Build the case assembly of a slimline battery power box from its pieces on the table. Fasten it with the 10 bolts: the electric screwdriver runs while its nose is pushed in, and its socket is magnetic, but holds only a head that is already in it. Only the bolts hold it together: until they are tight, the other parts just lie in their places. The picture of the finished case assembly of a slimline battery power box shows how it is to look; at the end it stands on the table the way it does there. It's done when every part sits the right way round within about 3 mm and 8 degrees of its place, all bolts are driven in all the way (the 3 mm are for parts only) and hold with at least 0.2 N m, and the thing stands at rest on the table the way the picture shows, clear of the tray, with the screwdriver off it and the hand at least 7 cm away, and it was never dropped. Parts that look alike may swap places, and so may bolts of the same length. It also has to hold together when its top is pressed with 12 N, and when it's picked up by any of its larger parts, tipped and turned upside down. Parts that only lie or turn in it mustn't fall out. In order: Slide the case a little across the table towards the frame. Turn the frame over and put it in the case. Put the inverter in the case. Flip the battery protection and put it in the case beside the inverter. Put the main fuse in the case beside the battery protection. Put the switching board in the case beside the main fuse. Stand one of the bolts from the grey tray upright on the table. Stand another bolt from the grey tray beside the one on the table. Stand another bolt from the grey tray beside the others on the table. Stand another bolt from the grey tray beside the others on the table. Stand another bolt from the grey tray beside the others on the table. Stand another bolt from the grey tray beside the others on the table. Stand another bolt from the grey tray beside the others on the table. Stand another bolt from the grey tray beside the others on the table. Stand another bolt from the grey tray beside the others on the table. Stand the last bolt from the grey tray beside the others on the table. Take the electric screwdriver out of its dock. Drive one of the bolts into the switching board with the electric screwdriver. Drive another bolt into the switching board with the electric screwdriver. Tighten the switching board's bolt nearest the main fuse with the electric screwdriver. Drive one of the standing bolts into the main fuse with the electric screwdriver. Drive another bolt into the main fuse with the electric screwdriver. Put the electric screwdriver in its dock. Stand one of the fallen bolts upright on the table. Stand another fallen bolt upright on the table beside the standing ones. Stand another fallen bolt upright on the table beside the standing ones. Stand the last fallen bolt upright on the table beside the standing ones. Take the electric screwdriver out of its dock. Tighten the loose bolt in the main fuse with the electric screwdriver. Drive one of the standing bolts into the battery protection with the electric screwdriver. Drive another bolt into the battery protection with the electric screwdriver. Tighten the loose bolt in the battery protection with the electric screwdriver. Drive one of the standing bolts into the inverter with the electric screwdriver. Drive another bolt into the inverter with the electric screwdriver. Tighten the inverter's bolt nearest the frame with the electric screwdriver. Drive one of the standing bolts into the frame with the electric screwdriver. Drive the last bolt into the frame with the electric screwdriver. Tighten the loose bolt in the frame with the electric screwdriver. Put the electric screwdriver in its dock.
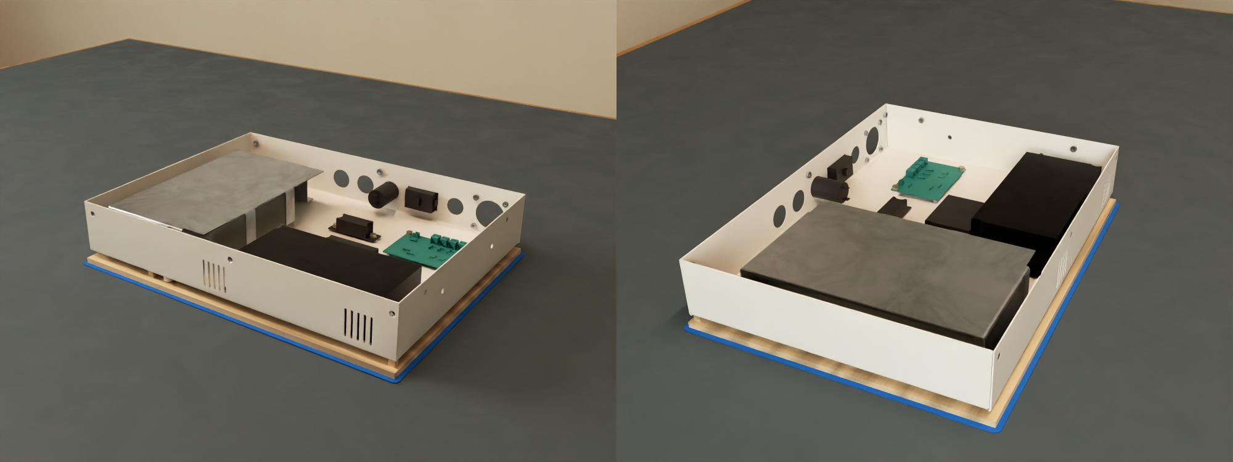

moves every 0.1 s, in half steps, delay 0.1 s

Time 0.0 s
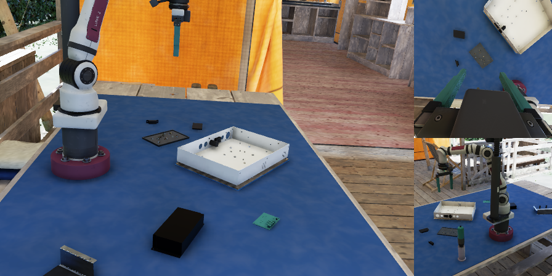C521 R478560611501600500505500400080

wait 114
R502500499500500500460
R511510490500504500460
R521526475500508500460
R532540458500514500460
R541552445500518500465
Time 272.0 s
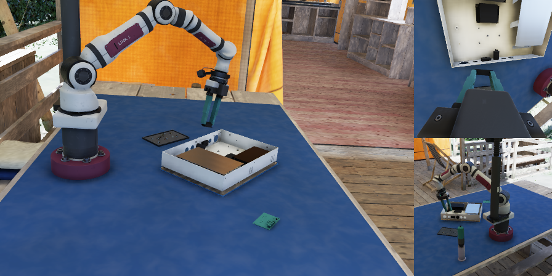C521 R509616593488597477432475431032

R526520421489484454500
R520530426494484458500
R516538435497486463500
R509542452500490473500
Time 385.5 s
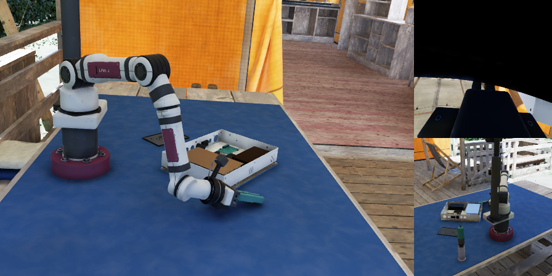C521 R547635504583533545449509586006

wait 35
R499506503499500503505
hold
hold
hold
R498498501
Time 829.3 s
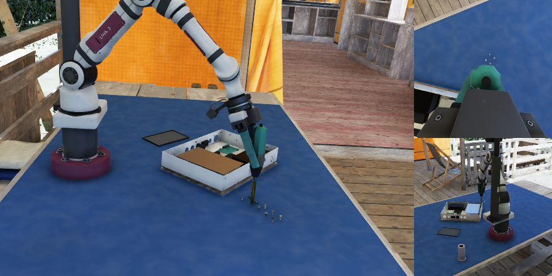C521 R542608499540589479453500412034

R503476501
R505462509500496500500
R506448524500490500500
R506444551501478502500
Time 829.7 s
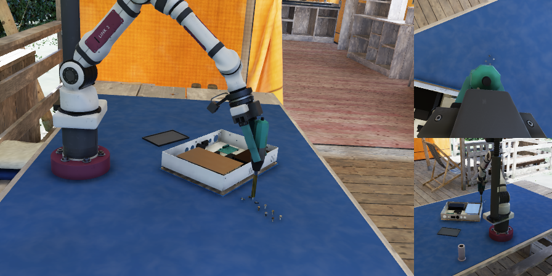C521 R542603500540589479454500411034

R506448580501468502500
R504454599501462502500
R499462606501458502500
R495472611501454502500
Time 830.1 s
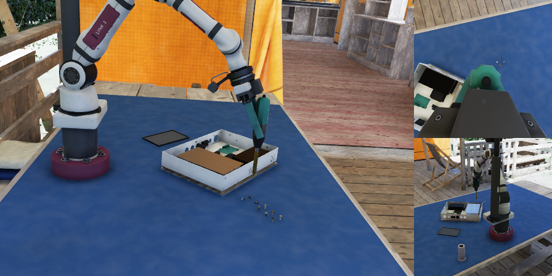C521 R544592515543590488474499404034

R489478612501454502500
R481482611503454501500
R476486610502452499500
R470492611502450499500
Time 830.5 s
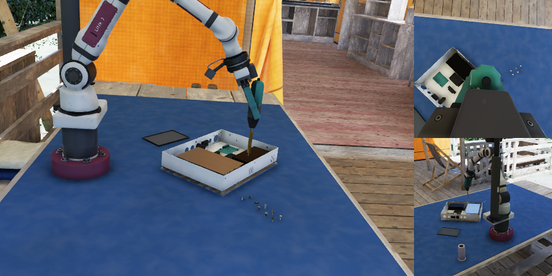C521 R541587539543590503507499400034

R466496608503450501500
R458502605503452501500
R452508602502452499500
R447522598502452499500
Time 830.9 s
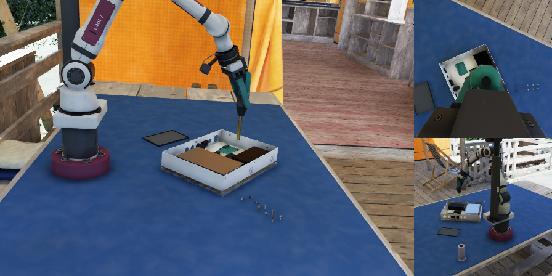C521 R534587562539590518543500410034

R446536587502454499500
R456550566503462501500
R469556545503474501500
R483548523502486499500
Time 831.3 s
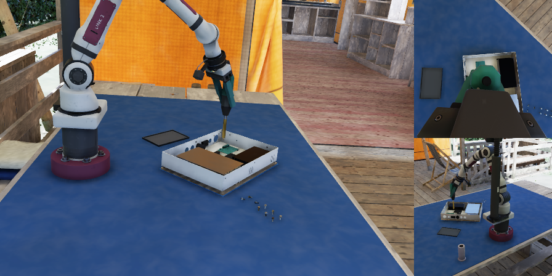C521 R524594581532589531570500428034

R492534506
R496516502
R498504501
hold
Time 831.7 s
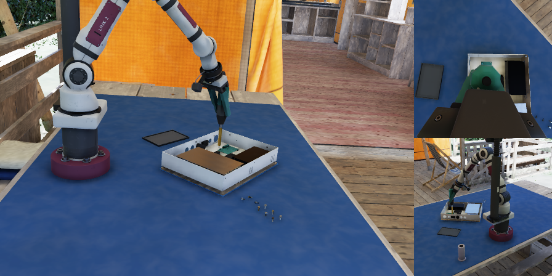C521 R522602584530589534574500433034

hold
hold
hold
hold
hold
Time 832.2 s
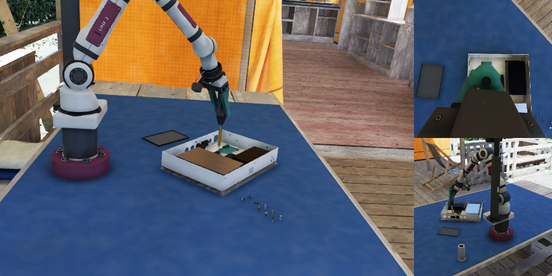C521 R522602584530589534574500433034

hold
hold
hold
hold
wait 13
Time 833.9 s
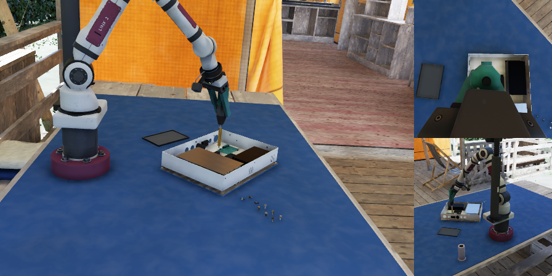C521 R522602584530589534574500433034

hold
hold
hold
hold
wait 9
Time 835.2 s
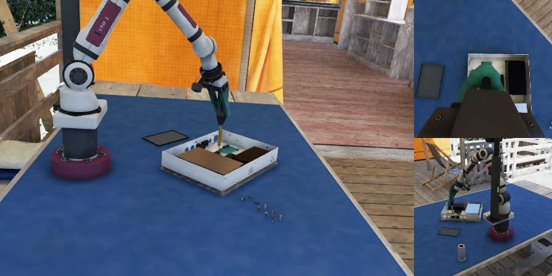C521 R522602584530589534574500433034

hold
hold
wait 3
R499500498
R501504497
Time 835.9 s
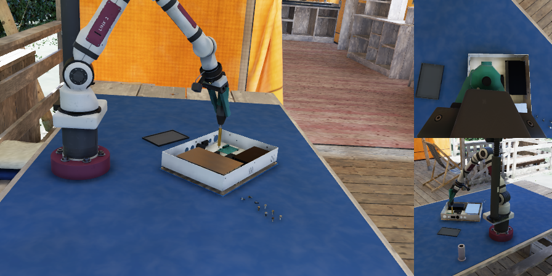C521 R522602584530589534574500433034

R501506497
R501504497
R499502498
R500502500
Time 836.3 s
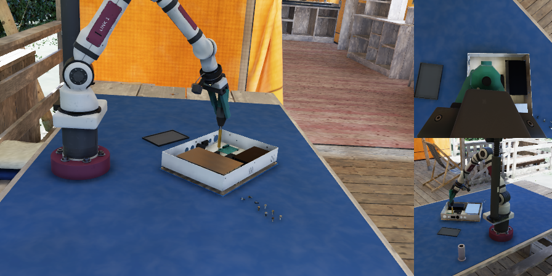C521 R522604584530589534574501433034

R500502500
hold
R499502498
hold
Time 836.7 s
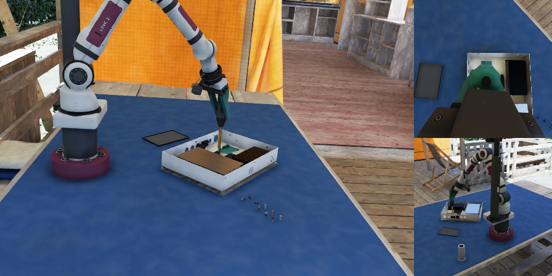C521 R522604584530589534574501433034

hold
hold
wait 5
R500500500
R500496500498500501500
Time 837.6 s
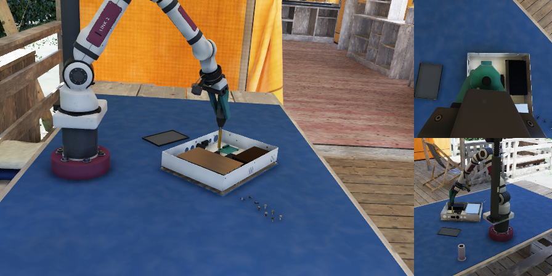C521 R522604584530589534574501433034

R500492500
hold
R499496498
R499500498
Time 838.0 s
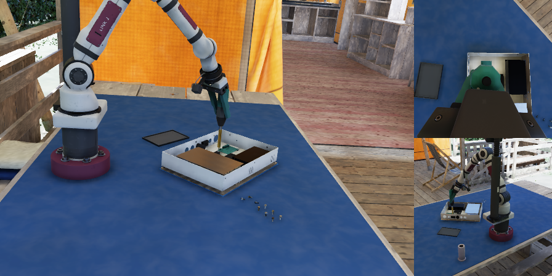C521 R522603584530589534574500433034

hold
R500502500
hold
R499502498
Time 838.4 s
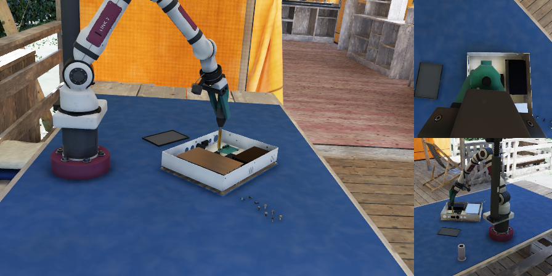C521 R522604584530589534574500433034

hold
hold
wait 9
R500500500
hold
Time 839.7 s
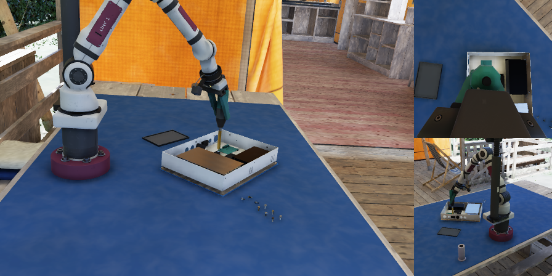C521 R522605583530589534574500433034

R497500499
R499502498
R500502500
hold
